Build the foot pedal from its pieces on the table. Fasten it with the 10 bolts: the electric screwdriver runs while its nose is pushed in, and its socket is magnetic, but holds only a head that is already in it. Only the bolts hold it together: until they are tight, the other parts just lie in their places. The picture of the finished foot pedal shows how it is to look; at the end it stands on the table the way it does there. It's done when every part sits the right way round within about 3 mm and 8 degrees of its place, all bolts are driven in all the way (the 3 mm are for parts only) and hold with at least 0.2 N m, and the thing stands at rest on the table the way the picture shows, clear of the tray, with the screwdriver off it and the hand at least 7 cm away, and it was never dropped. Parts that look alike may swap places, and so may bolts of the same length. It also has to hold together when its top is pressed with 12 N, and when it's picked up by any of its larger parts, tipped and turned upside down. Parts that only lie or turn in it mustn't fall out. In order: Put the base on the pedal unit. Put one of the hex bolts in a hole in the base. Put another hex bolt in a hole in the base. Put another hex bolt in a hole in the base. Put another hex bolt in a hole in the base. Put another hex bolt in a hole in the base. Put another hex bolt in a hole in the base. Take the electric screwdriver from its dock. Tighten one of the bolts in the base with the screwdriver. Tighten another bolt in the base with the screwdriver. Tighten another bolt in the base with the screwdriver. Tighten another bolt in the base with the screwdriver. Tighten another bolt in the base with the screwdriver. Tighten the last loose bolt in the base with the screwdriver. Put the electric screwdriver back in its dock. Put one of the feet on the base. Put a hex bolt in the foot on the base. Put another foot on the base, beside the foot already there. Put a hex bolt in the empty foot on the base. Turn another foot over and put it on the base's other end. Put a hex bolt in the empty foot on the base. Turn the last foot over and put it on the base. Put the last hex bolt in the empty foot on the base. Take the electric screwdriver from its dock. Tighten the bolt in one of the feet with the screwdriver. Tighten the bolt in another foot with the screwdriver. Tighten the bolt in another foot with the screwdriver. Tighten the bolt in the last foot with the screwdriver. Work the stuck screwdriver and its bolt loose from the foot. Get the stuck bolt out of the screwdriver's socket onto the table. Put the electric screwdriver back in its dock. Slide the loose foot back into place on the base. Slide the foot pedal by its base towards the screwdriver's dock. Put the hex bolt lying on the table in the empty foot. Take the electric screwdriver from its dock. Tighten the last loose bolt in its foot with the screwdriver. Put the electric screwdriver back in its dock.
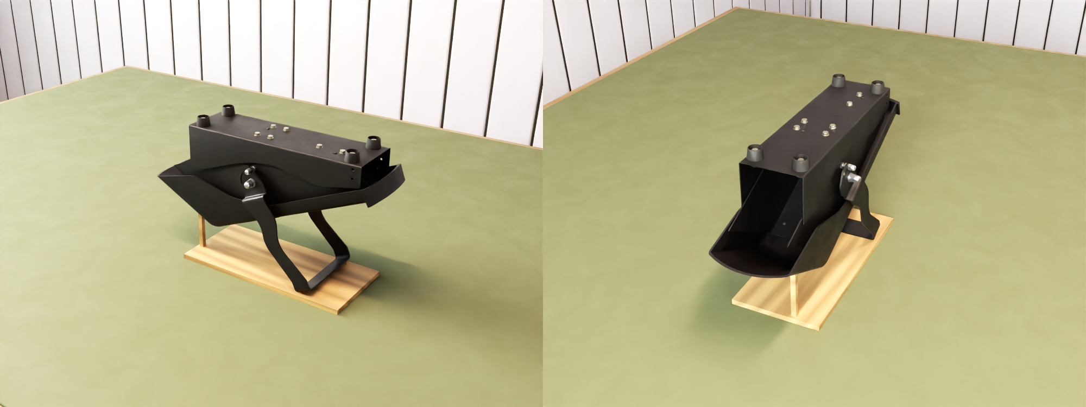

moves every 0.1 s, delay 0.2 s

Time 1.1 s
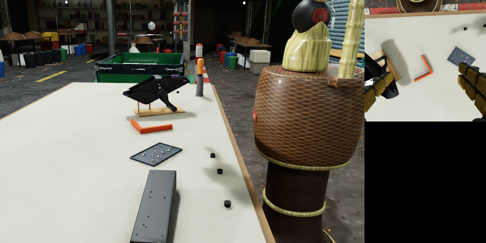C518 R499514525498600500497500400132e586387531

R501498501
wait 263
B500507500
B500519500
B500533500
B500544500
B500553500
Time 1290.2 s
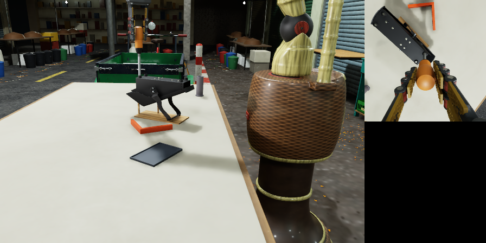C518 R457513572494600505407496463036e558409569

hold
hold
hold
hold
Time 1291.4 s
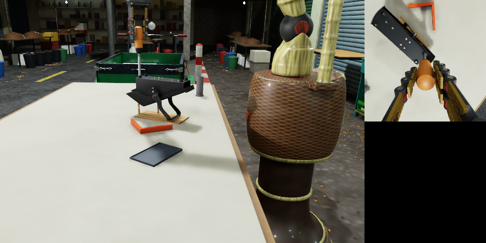C518 R457513572494600505407496463036e558409569

hold
hold
hold
hold
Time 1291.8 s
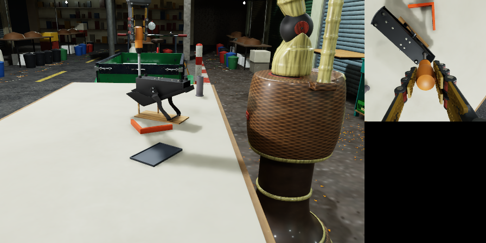C518 R457513572494600505407496463036e558409569

hold
hold
hold
hold
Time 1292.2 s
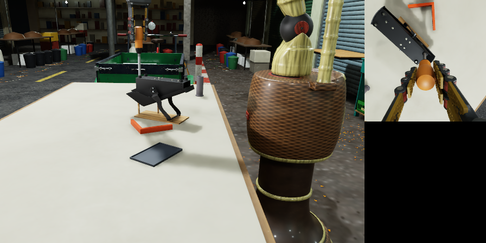C518 R457513572494600505407496463036e558409569

hold
hold
hold
hold
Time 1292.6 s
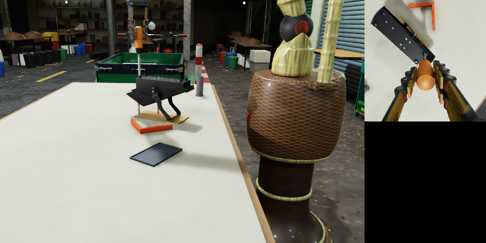C518 R457513572494600505407497463036e558409569

hold
hold
R501497501
R500496501
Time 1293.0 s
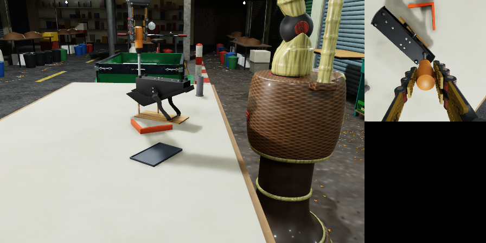C518 R457513572494600505407497463036e558409569

hold
R500495501
R501495501
hold
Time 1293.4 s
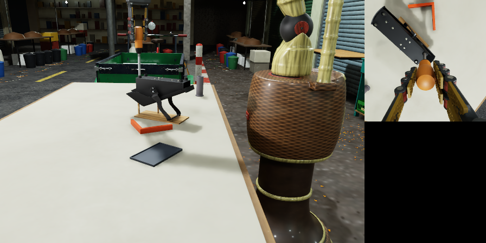C518 R457513572495600505407497463036e558410569

hold
hold
hold
R501495501499500501500
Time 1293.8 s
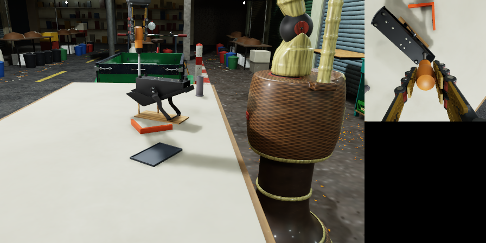C518 R457513572494600505407497463036e558409569

hold
hold
hold
hold
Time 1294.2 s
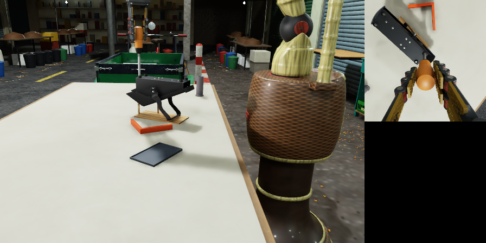C518 R457513572494600505407497463036e558409569

hold
hold
hold
hold
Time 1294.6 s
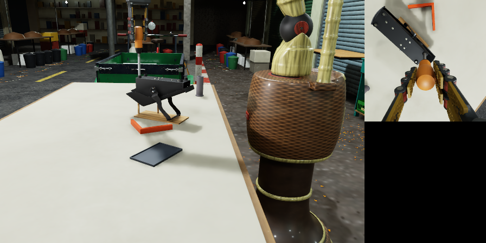C518 R457513572494600505407496463036e558409569

hold
hold
hold
hold
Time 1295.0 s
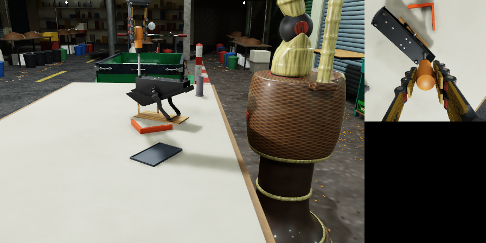C518 R457513572494600505407496463036e558409569

hold
hold
hold
hold
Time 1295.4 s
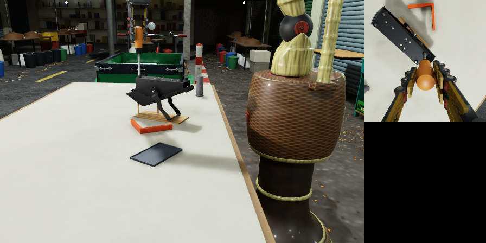C518 R457513572494600505407496463036e558409569

hold
hold
hold
hold
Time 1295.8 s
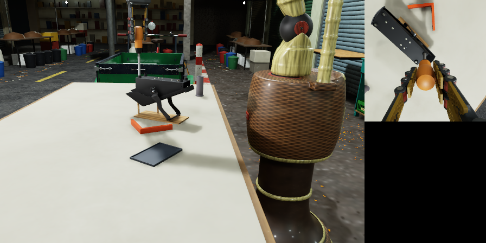C518 R457513572494600504407496463036e558409569

hold
hold
hold
hold
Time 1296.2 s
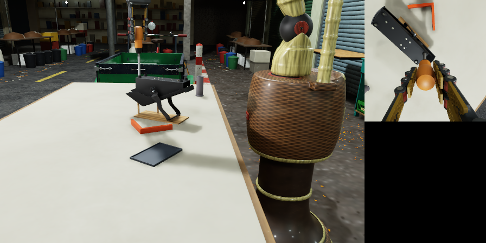C518 R457513572494600505407496463036e558409569

hold
hold
hold
hold
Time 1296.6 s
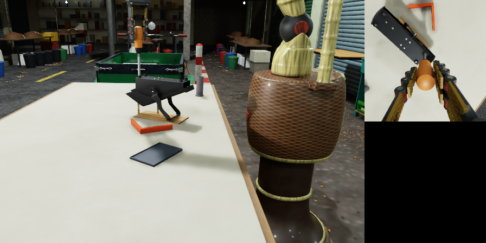C518 R457513572494600505407496463036e558409569

hold
hold
R502495501
hold
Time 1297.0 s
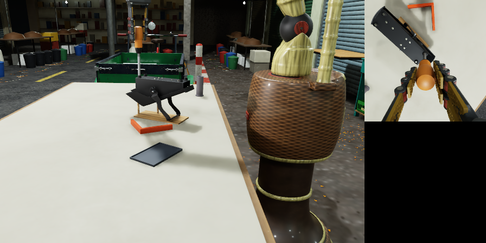C518 R457513572494600505407496463036e558409569

hold
hold
R501495500499500501500
hold
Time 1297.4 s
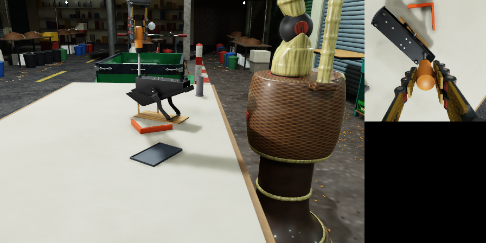C518 R457513572494600505407496463036e559409569

hold
hold
hold
hold
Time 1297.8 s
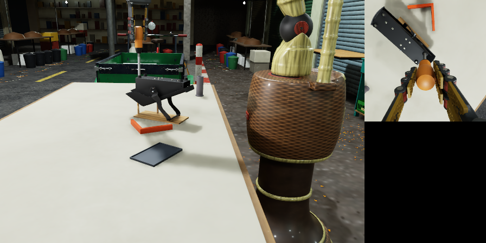C518 R457513572494600504407496463036e559409569

hold
hold
hold
hold
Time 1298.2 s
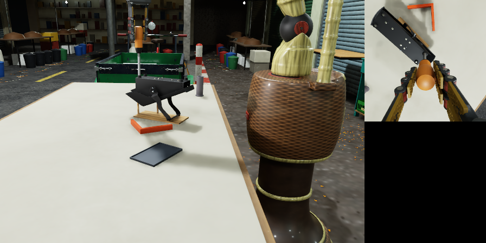C518 R457513572494600504407496463036e559409569

R502495501
hold
hold
hold
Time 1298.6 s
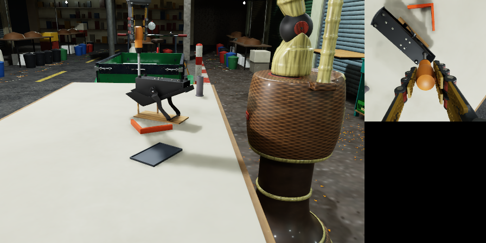C518 R457513572494600504407496463036e559409569

hold
hold
hold
hold
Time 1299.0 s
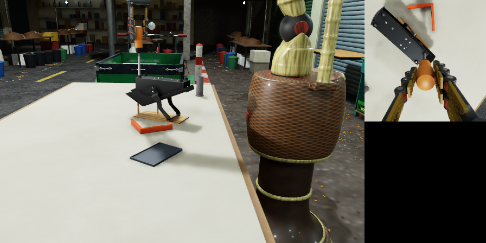C518 R457512572494600504407496463036e559409569

hold
hold
hold
hold
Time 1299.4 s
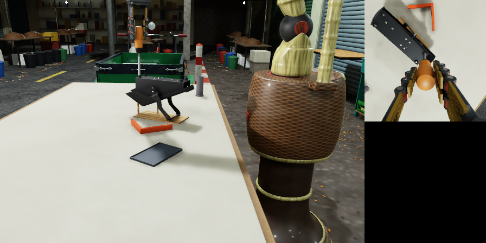C518 R457512572494600504407496463036e559409569

hold
hold
hold
hold
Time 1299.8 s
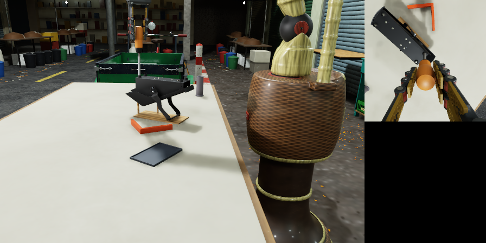C518 R457512572494600504407496463036e559409569

hold
hold
hold
hold
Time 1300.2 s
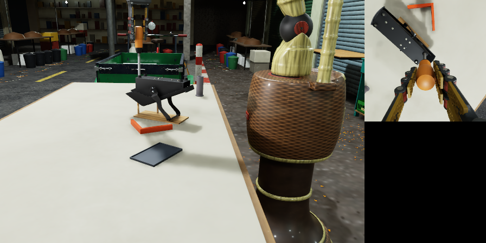C518 R457512572494600504407496463036e559409569

hold
hold
hold
hold
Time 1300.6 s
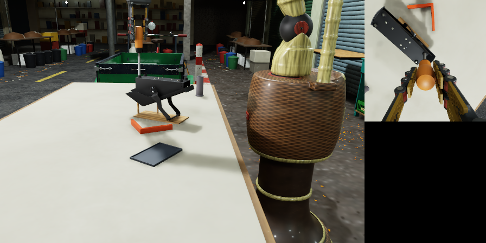C518 R457512572494600504407496463036e559409569

hold
hold
hold
hold
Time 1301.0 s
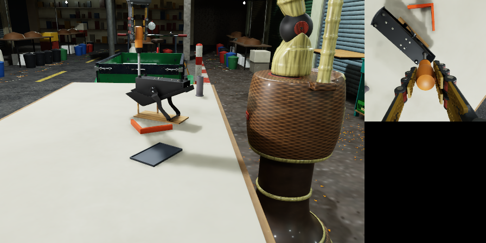C518 R457512572494600504407496463036e559409569

hold
hold
hold
hold
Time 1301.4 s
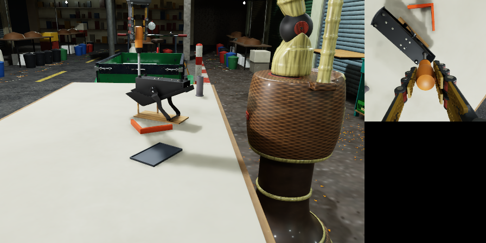C518 R457512572494600504407496463036e559409569

hold
hold
hold
hold
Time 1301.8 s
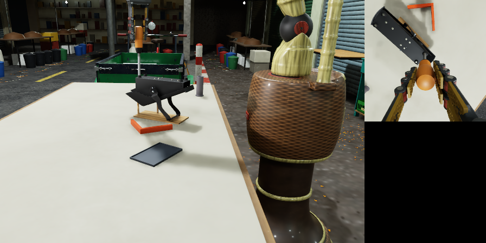C518 R457512572494600504407496463036e559409569

hold
hold
hold
hold
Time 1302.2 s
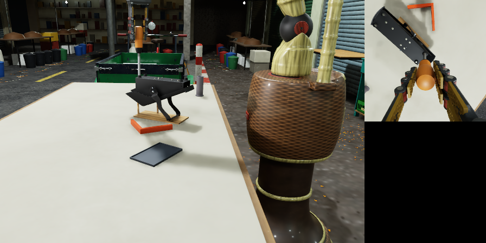C518 R457512572494600504407496463036e559409569

hold
hold
hold
hold
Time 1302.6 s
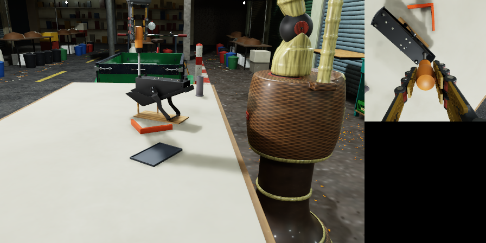C518 R457512572494600504407496463036e559409569

hold
hold
hold
hold
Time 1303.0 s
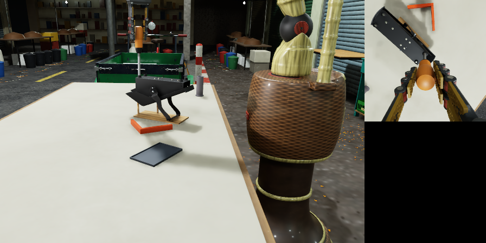C518 R457512572494600504407496463036e559409569

hold
hold
hold
hold
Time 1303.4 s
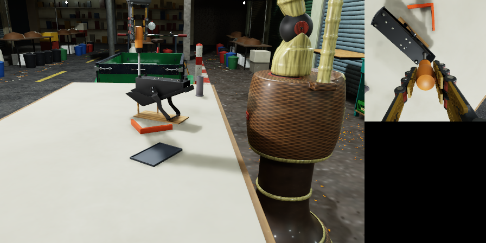C518 R457512572494600504407496463036e559409569

R501495501
R501494501
hold
hold
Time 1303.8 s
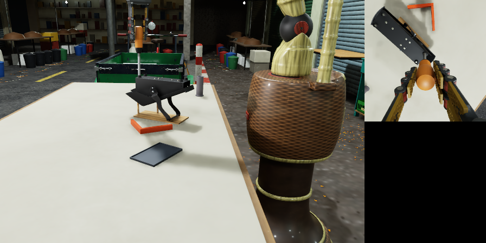C518 R457512572494600504407496463036e559409569

hold
hold
hold
hold
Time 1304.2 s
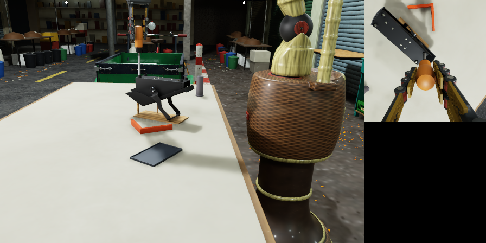C518 R457512572494600504407496463036e559409569

hold
hold
hold
hold
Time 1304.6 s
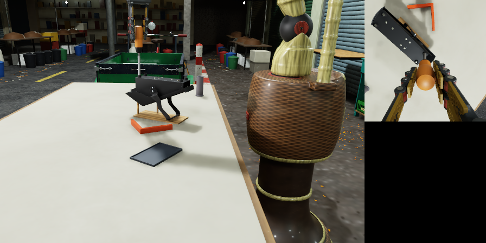C518 R457512572494600504407496463036e559409569

hold
hold
hold
hold
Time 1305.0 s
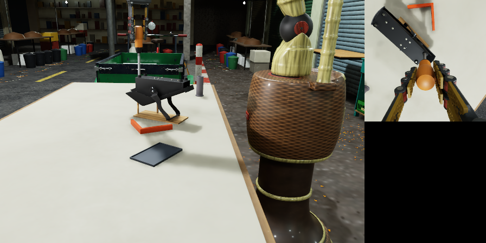C518 R457512572494600504407496463036e559409569

hold
hold
hold
hold
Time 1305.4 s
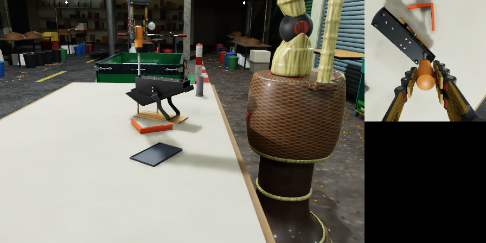C518 R457512572494600504407496463036e559409569

hold
hold
hold
hold
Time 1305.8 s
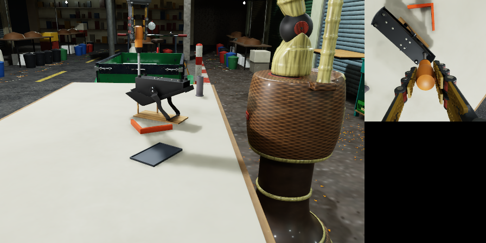C518 R457512572493600504407496463036e559409569

hold
hold
hold
R502495501
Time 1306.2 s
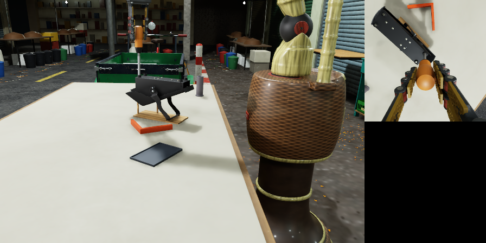C518 R457512572494600504407496463036e559409569

hold
hold
hold
hold
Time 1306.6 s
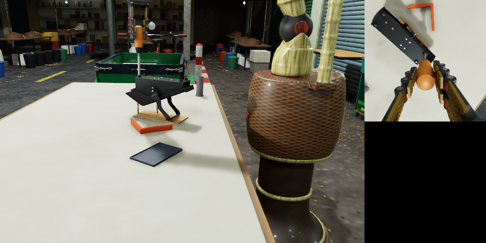C518 R457512572493600504407495463036e559409569

hold
hold
hold
hold
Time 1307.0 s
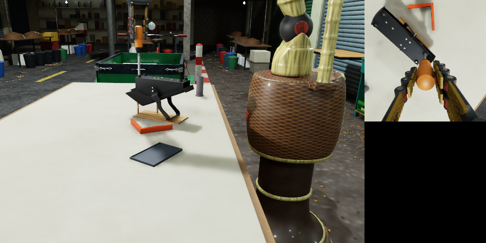C518 R457512572493600505407496463036e559409569

hold
hold
hold
hold
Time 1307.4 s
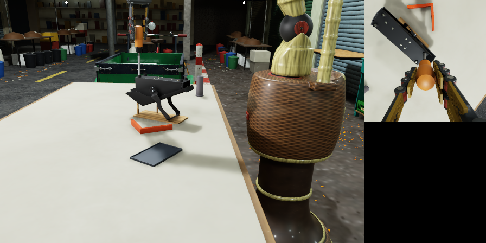C518 R457512572493600504407495463036e559409569

hold
hold
hold
hold
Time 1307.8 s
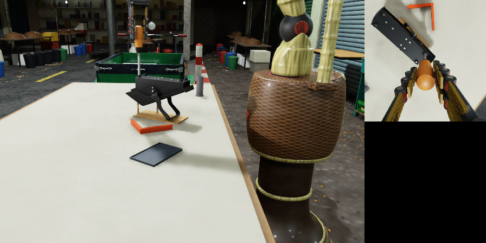C518 R457512572493600505407496463036e559409569

hold
hold
hold
hold
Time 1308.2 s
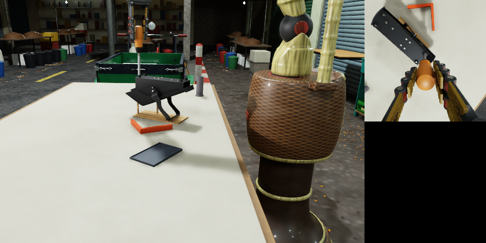C518 R457512572493600504407495463036e559409569

hold
hold
hold
hold
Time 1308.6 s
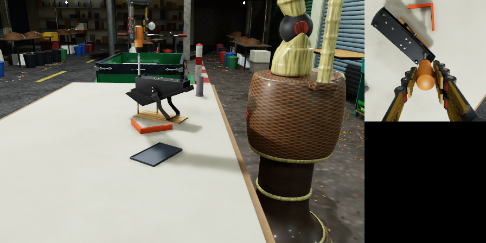C518 R457512572493600504407495463036e559409569

hold
hold
hold
hold
